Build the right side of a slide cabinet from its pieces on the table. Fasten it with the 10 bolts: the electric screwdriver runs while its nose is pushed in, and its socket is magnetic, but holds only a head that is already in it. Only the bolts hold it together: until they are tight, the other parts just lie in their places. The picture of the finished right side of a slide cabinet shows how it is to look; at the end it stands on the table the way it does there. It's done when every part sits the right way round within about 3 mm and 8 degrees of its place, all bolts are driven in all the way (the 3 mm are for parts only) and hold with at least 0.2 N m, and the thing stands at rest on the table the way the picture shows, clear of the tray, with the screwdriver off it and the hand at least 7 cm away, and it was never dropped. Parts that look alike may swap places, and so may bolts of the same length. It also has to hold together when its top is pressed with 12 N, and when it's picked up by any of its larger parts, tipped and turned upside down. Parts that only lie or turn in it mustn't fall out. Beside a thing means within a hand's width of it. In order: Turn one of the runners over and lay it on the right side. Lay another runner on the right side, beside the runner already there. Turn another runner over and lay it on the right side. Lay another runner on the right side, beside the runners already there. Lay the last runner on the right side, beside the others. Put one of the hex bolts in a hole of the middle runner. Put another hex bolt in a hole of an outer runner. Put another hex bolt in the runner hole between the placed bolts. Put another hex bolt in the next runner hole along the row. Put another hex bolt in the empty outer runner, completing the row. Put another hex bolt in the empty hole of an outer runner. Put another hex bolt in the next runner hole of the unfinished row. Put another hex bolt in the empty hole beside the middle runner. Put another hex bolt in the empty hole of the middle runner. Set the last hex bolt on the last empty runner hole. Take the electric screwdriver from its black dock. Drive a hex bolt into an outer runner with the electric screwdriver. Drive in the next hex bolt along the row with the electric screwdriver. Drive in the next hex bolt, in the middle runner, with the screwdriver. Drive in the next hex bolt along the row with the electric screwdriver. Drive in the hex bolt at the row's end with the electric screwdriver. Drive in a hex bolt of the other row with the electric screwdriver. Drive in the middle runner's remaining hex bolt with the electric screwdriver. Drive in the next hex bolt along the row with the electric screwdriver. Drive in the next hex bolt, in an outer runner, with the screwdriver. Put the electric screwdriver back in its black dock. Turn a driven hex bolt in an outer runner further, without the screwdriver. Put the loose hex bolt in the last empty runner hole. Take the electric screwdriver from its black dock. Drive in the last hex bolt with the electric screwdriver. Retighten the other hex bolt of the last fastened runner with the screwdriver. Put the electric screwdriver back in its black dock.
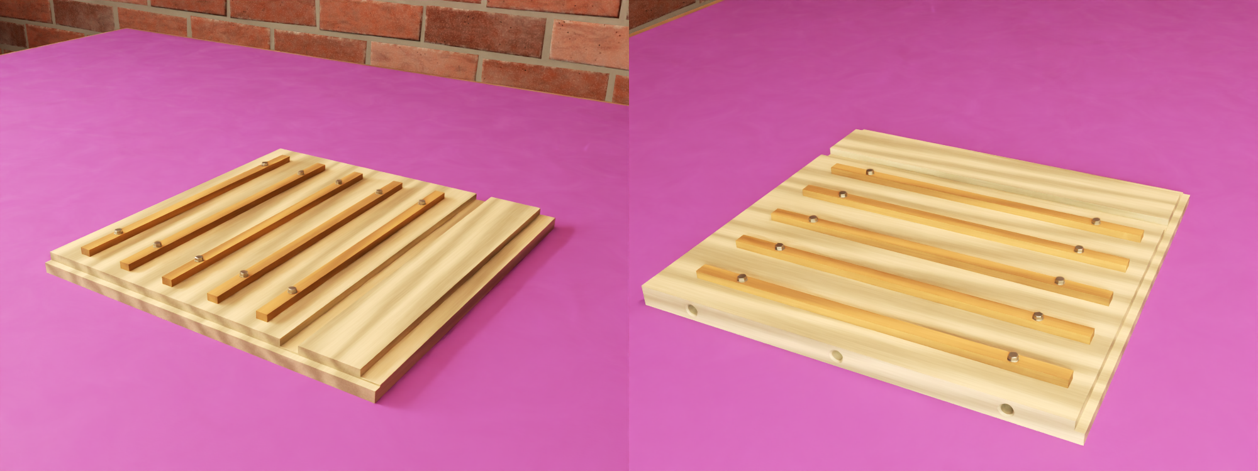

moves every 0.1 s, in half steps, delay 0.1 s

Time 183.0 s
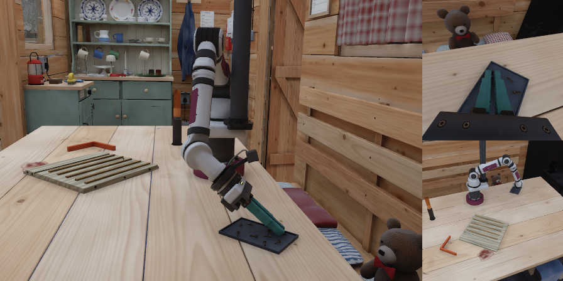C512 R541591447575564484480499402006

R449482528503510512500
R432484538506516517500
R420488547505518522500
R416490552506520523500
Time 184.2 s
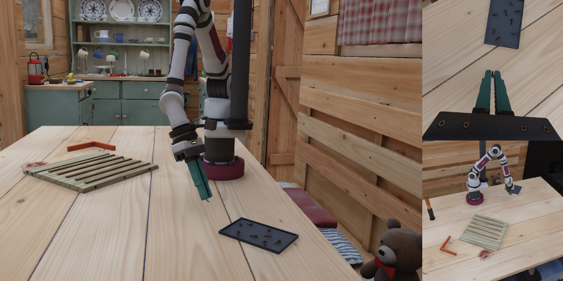C512 R498583475535590472445496417006

R431492571518524525500
R434492576520524524500
R435494578521524521500
R435494580523524521500
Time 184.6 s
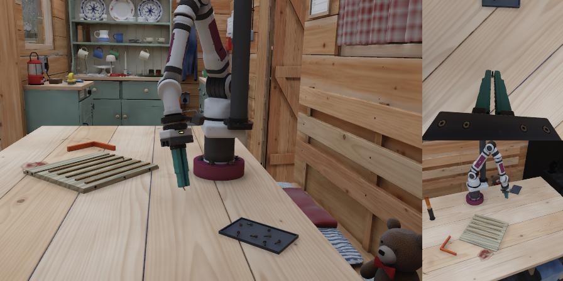C512 R483581490516596478433495426006

R438496581523524522500
R441498582525524521500
R443496583526522519500
R445494587527522516500
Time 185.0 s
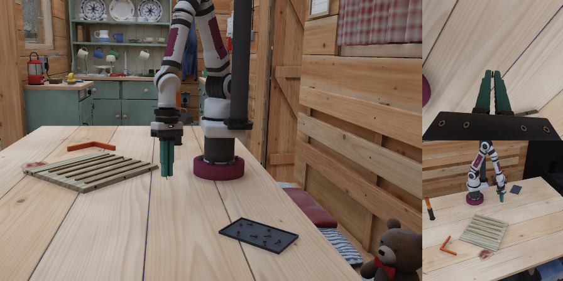C512 R470580506500600492422495438006

R446496588527524516500
R448498589529524515500
R451498590530522513500
R452498592530522513500
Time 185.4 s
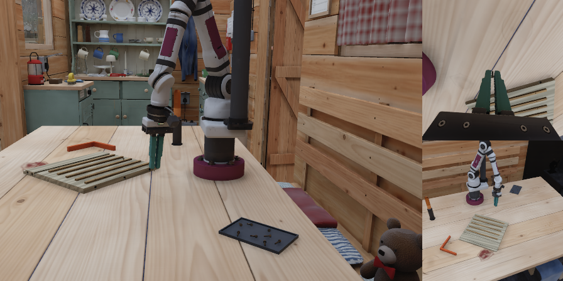C512 R459580524490599510413497450006

R455498595529522511500
R463498596528522509500
R466500595529520506500
R470504588528520505500
